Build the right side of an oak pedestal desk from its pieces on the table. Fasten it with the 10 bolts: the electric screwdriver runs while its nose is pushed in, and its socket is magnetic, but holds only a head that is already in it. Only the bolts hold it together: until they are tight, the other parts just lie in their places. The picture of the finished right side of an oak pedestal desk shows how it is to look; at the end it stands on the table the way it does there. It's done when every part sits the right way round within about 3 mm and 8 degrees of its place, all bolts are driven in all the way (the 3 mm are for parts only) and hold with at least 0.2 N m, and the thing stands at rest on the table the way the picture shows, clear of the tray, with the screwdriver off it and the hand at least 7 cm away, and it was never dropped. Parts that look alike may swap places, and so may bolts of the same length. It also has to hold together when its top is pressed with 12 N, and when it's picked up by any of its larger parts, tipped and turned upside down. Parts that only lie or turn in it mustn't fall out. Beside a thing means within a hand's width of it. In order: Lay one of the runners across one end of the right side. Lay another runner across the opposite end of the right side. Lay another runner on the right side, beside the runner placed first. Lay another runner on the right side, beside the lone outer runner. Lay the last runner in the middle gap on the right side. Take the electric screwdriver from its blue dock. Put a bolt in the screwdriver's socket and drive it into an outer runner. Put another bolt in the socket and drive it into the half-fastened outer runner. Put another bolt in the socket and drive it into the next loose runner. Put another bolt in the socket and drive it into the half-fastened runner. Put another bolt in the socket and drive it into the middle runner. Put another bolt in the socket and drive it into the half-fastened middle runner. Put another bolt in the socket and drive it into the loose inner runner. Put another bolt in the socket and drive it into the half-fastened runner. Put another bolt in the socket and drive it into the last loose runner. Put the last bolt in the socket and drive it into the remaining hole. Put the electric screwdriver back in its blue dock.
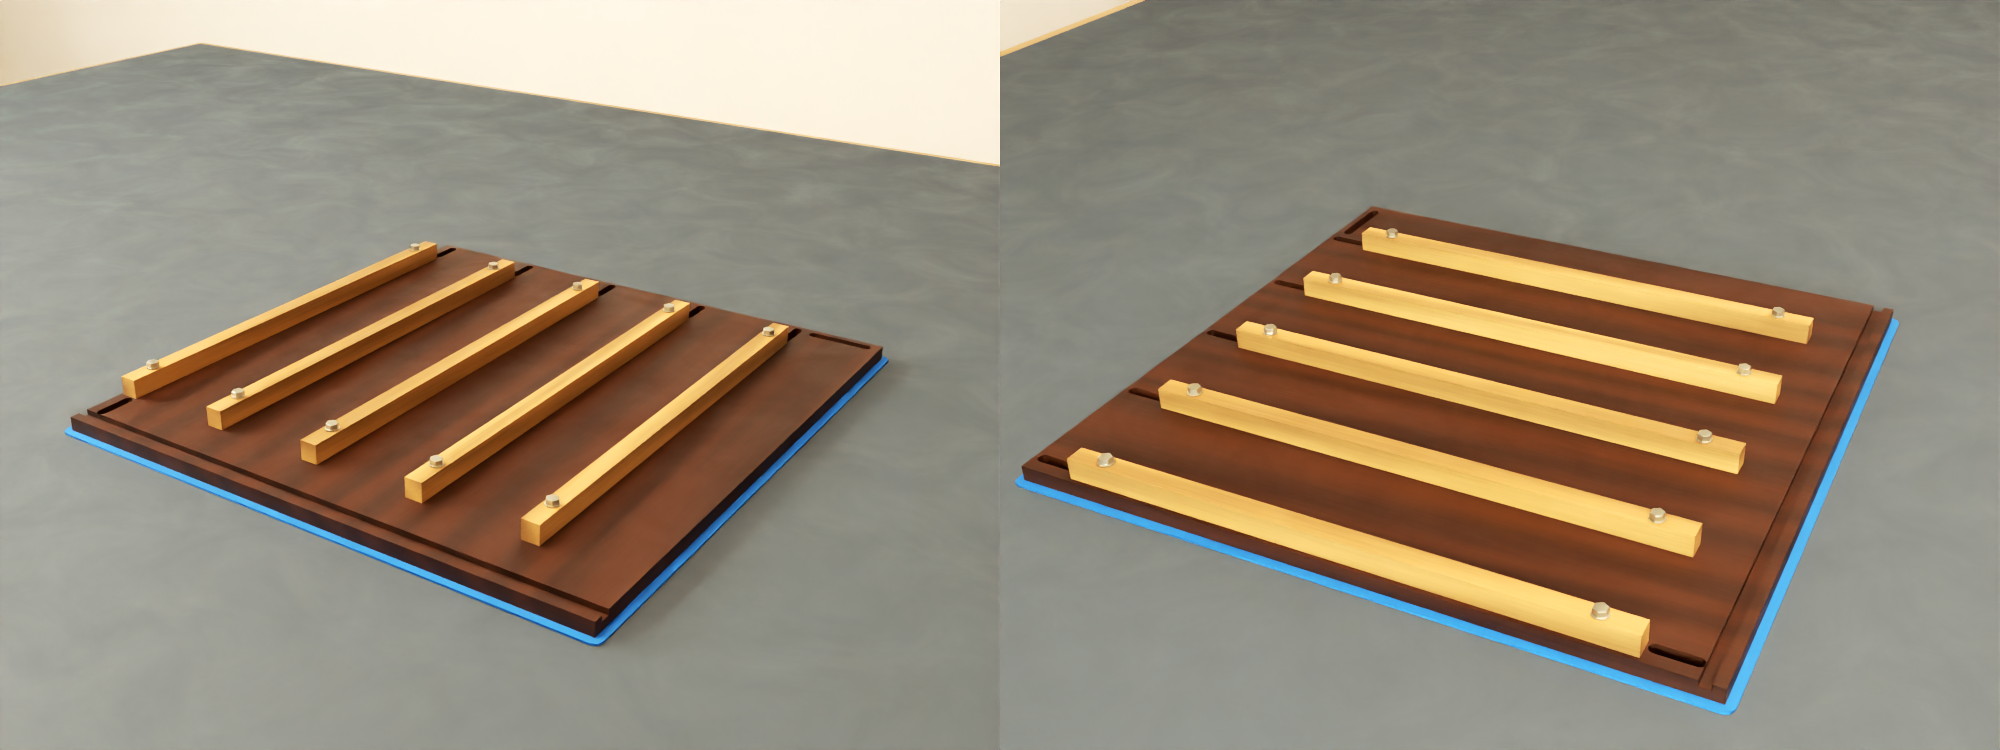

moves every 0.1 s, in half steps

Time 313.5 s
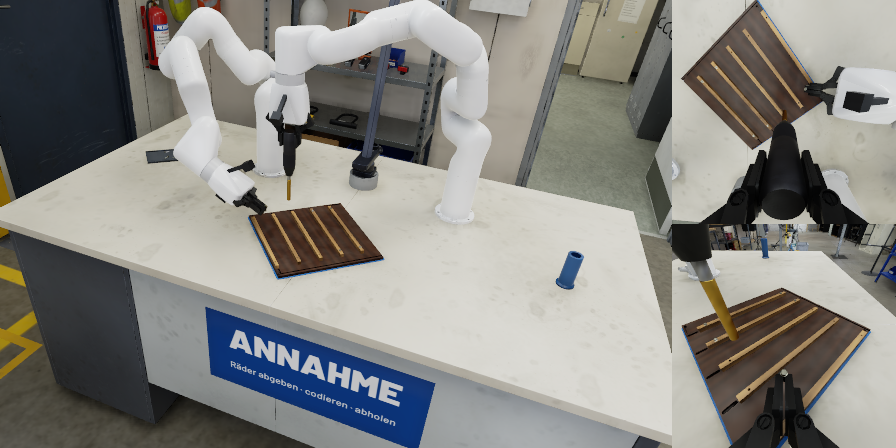C532 R461688564582548469464500407002e402588659 L480639573502600498404502527035e583569593

L435472454499490502500
L442472460499492502500
L455476470499494502500
L467482477
L481490488
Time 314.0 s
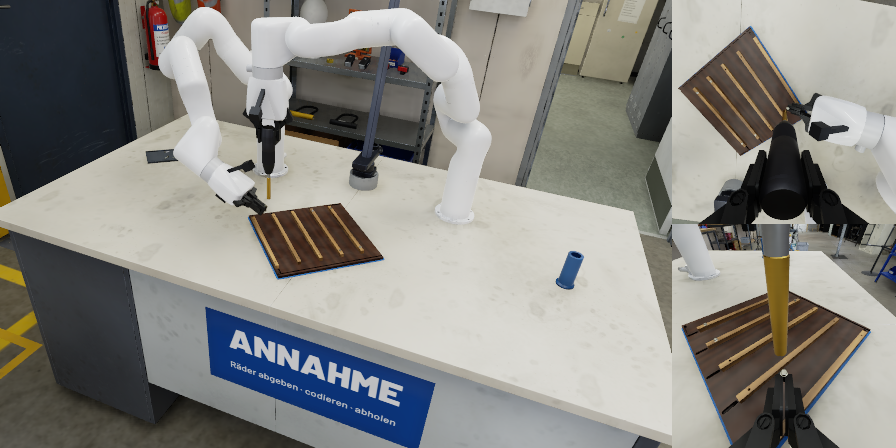C532 R461688564582548469464500407002e402588659 L466633563502600498402502521035e569578588

L491494495
hold
hold
hold
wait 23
L499506502
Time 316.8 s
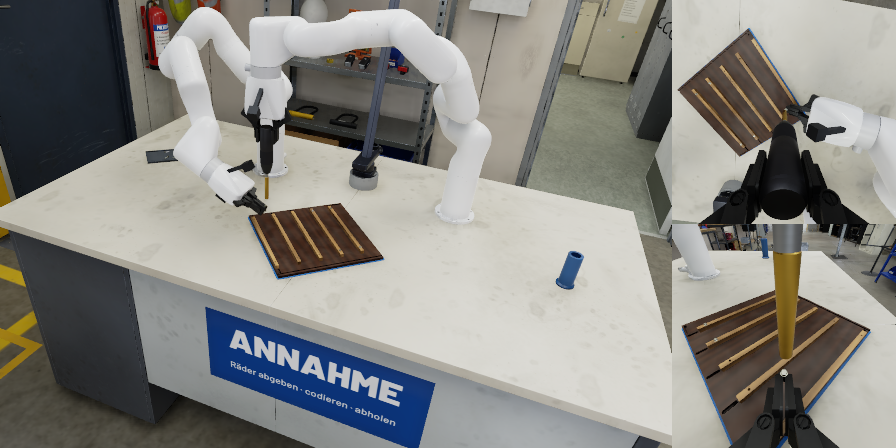C532 R461688564582548469464500407002e402588659 L465633563501600498402502521035e568579588

L498516503
L498522503
L496520505
L498514503
L499510502
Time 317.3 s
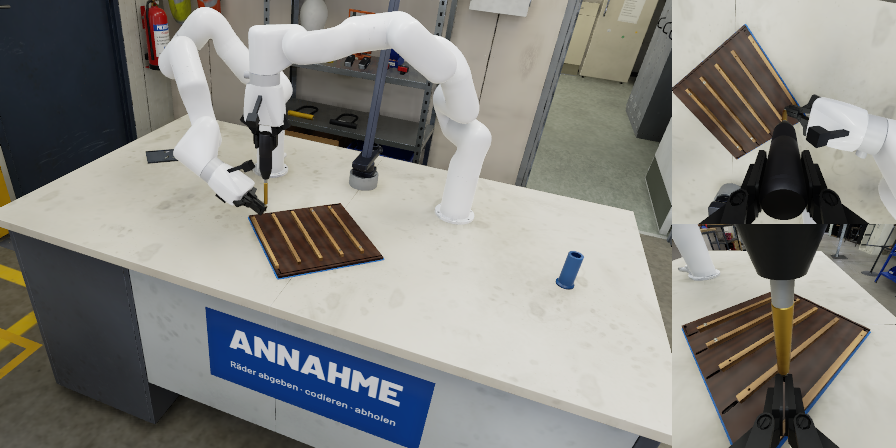C532 R461688564582548469464500407002e402588659 L464638564501600498402502521035e567579588

L498506499
L498504499502498501500
L501502498502488501500
L501500498500480500500
L500500500500492500500
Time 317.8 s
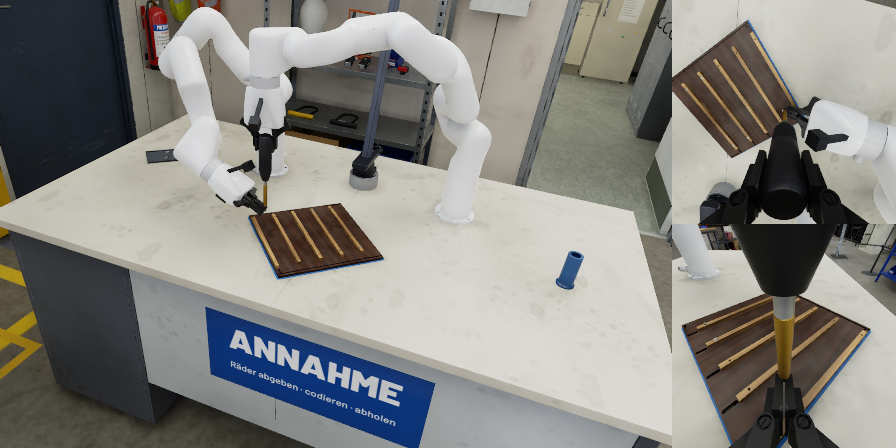C532 R461688564582548469464500407002e402588659 L464639563501600498401501515035e568579588

R500498500 L499500502500514500500
L502500501500526500500
L502500501500528500500
L500502500500510500500
L500502500501488498500
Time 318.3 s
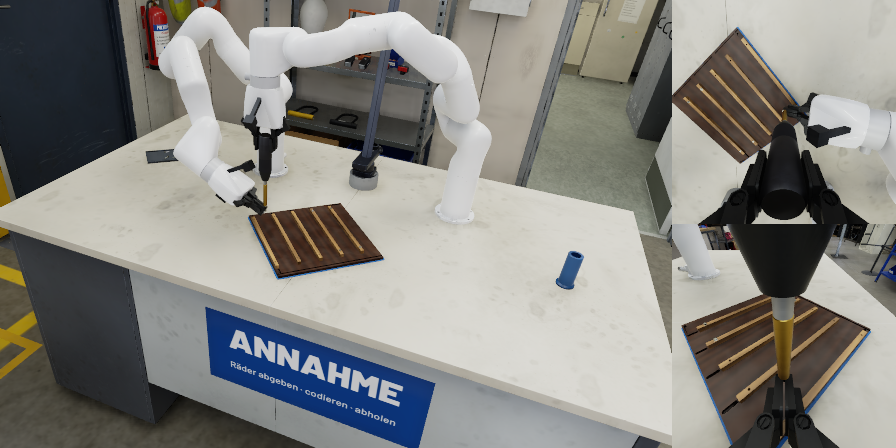C532 R461688564582548469464500407002e402588659 L464639563500600498404501529035e568579587

L500502500501484498500
L502502501500492500500
hold
hold
hold
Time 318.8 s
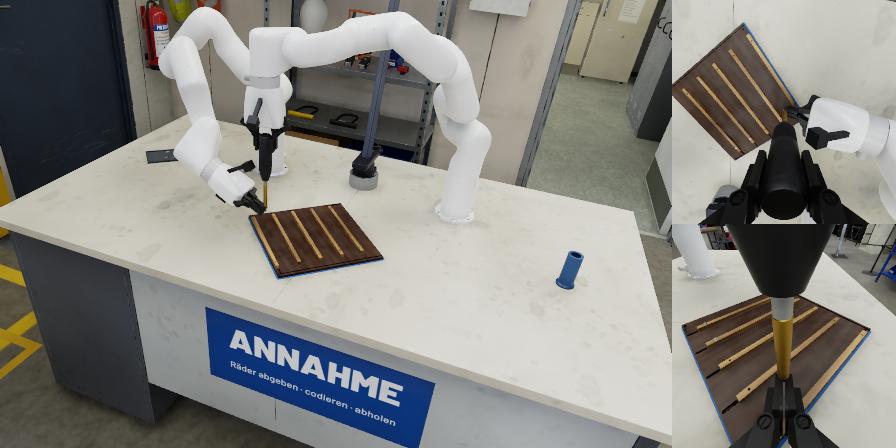C532 R461688564582548469464500407002e402588659 L464639564501600498402501521035e568579588

L501500498501504498500
L502500497501514498500
L502500497500522500500
L501500498500524500500
L500500500498522499500
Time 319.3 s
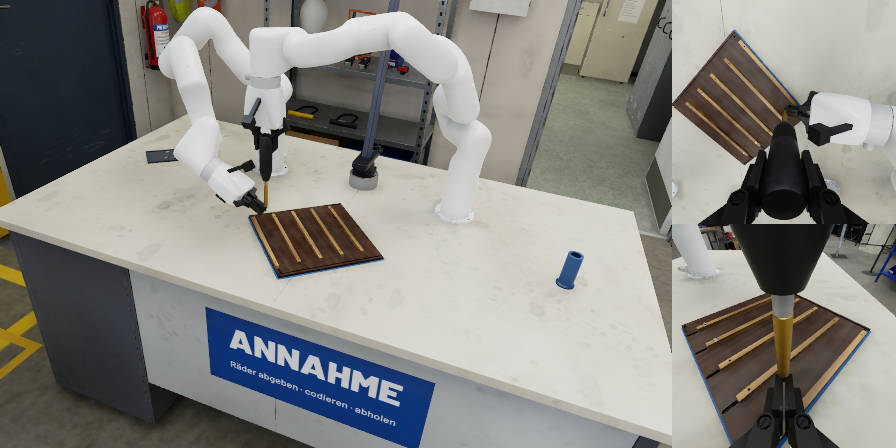C532 R461688564582548469464500407002e402588659 L465639563501600498407501536035e568579587

L500498500500524500500
L500498500500524500500
L500498500500524500500
L499498502500522500500
L500498500500522500500
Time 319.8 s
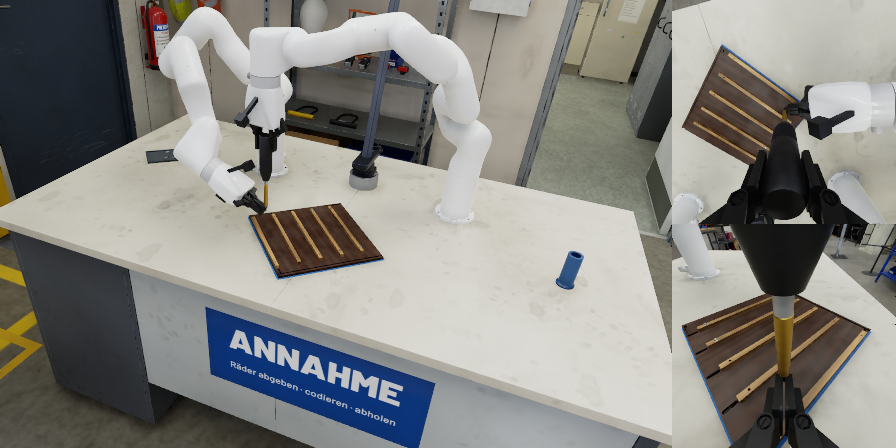C532 R461688564582548469464500407002e402588659 L465639563501600498416502555035e568579587

L500498500500522500500
L500500500500524500500
L500500500500524500500
L500500500500522500500
L500500500500522500500
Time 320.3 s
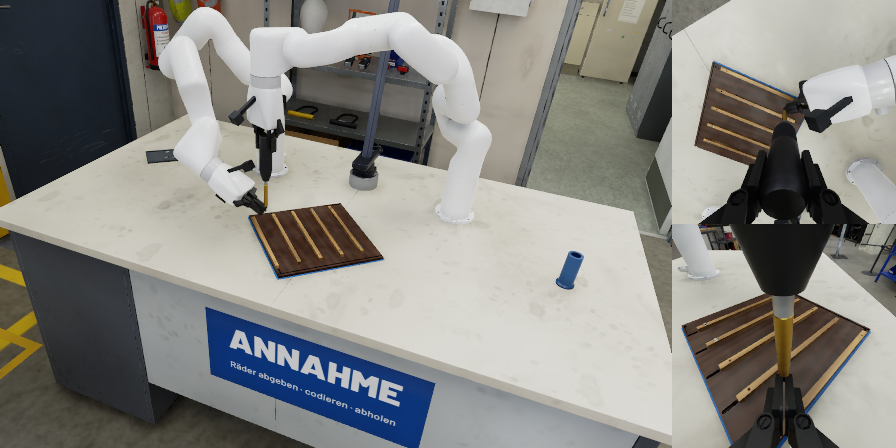C532 R461688564582548469464500407002e402588659 L465639563500600498430502572035e569579586

L500500500500524500500
L500500500500524500500
L500500500500524500500
L500498500500522500500
L500498500502522501500
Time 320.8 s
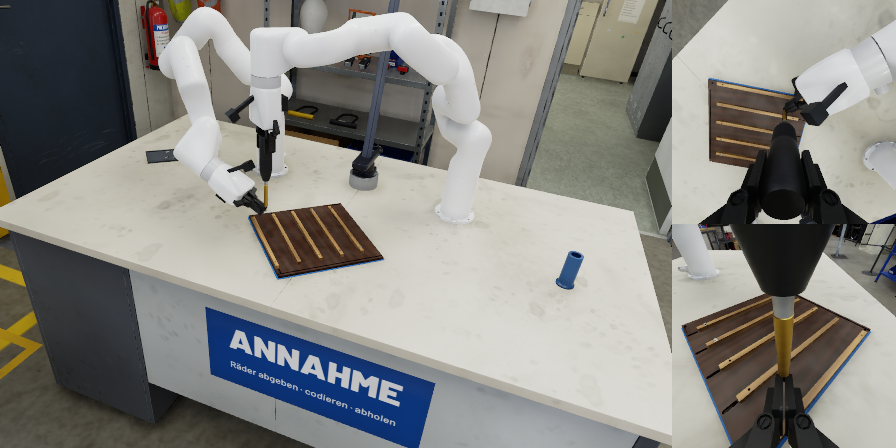C532 R461688564582548469464500407002e402588659 L465639563500600498446502584035e569579586

L500500500499524502500
L499498502499524502500
L498498499500522500500
L500498497502522501500
L500500500502524501500
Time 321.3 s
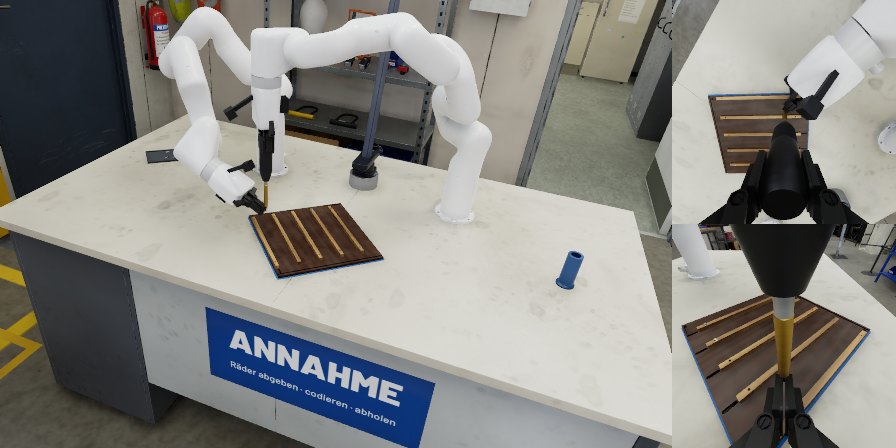C532 R461688564582548469464500407002e402588659 L465639563500600498465502594035e569578585

L499498502499524502500
L499496502499518502500
hold
L498496499502502501500
hold
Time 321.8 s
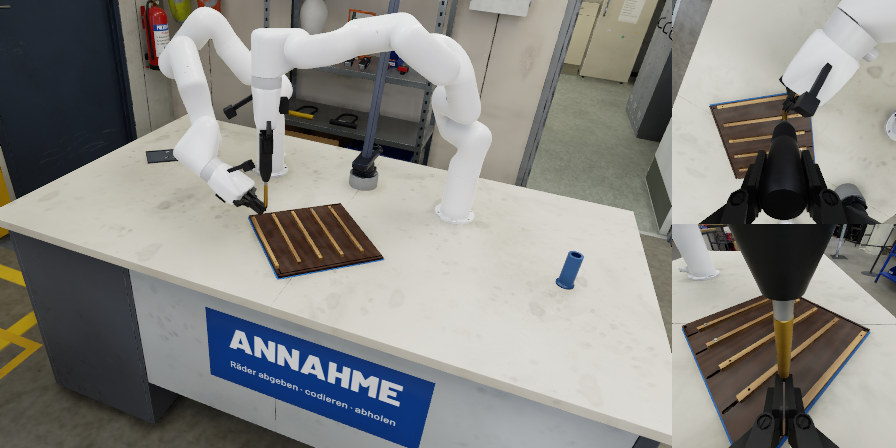C532 R461688564582547469464500407002e402588659 L465640563500600498477502597035e570578585

hold
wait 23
R503502500500500500514
R503502500500500500503
R499500502
R483494505e512486504
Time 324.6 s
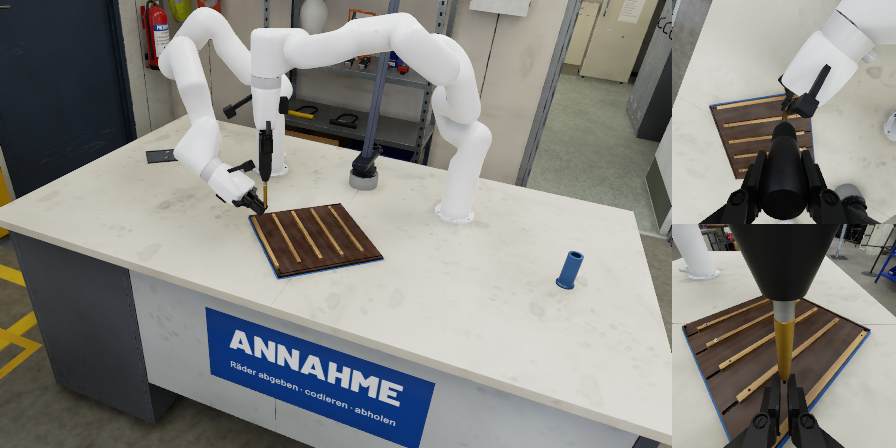C532 R461688564582547469465500406012e402589659 L464639564499600498477502597035e570578585

R465486508503502500500
R443478521513508500500
R430476534527516498500 L504500498
R429484539542526495500 L511500493500494500500
R439496539553534494500 L520502485500488500500
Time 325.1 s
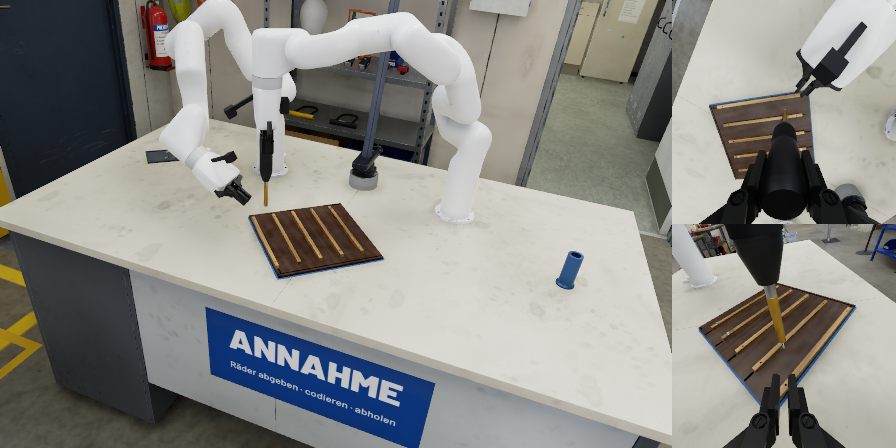C532 R449684569580551468456513411008e413578665 L465640563499600498477502597035e571578585

R440502537559542493500e572452486 L531504471500478500500
R445504538557544492500 L542504462500470500500
R445504538556546493500 L550506455500466500500
R444502540553546494500 L549504454500466500500
R443500537552546492500e561476471 L551506454500464500500
